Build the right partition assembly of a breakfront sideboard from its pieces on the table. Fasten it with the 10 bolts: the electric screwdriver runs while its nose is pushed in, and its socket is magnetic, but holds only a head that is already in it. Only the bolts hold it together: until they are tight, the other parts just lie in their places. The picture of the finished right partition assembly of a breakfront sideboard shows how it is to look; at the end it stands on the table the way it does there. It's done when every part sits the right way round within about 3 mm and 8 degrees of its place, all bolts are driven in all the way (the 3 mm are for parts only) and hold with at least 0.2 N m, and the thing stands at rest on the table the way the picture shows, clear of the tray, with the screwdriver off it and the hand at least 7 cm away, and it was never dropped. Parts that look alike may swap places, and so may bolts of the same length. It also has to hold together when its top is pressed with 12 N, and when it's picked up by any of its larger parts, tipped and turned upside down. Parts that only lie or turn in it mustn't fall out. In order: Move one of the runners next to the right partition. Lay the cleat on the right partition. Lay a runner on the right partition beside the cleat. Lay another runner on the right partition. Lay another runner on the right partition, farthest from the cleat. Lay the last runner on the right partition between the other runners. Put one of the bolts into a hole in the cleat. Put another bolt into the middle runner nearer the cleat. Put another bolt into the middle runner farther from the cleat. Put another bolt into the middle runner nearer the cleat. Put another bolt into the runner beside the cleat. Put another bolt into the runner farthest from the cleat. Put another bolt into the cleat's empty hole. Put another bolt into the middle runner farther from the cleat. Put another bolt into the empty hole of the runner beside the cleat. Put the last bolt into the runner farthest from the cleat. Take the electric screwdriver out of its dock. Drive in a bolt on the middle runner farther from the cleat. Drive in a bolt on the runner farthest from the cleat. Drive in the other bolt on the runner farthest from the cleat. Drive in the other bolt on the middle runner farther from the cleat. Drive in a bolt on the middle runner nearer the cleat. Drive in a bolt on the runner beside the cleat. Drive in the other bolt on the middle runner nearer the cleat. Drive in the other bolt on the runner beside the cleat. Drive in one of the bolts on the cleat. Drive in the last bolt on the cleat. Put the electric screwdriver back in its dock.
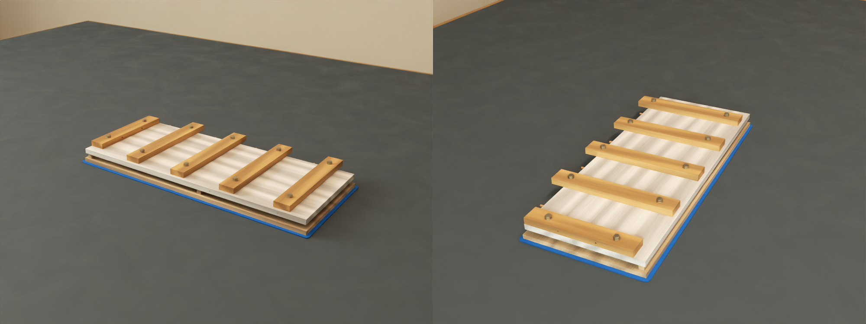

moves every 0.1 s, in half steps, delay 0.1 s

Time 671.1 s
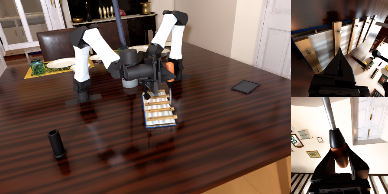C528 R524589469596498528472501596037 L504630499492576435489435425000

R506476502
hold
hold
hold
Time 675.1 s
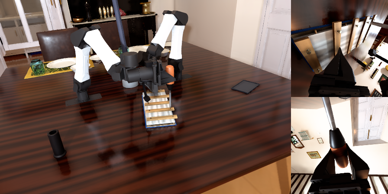C528 R524592468596499527473501596037 L504630499492576435489435425000

R507470495491500489500
R503492500497500497500
R500510503502500504500
R499512499502500504500
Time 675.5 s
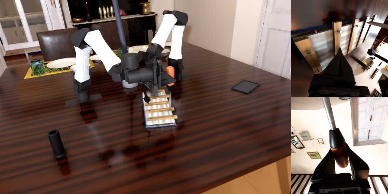C528 R524593468596500527473500596037 L504630499492576435489435425000

hold
hold
hold
hold
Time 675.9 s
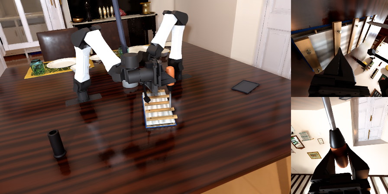C528 R524593468596500527473500596037 L504630499492576435489435425000

hold
hold
hold
hold
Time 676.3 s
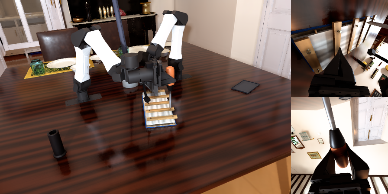C528 R524593468596500527473500596037 L504630499492576435489435425000

hold
hold
hold
hold
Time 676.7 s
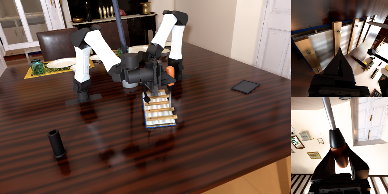C528 R524593468596500527473500596037 L504630499492576435489435425000

hold
hold
hold
hold
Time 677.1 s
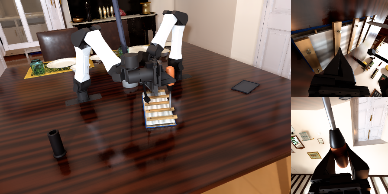C528 R524593468596500527473500596037 L504630499492576435489435425000

hold
hold
hold
hold
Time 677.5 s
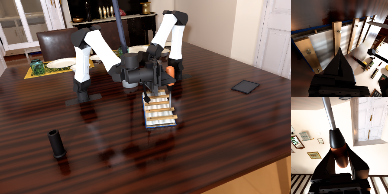C528 R524593468596500527473500596037 L504630499492576435489435425000

hold
hold
R500500503500498500500
R503486503497496495500
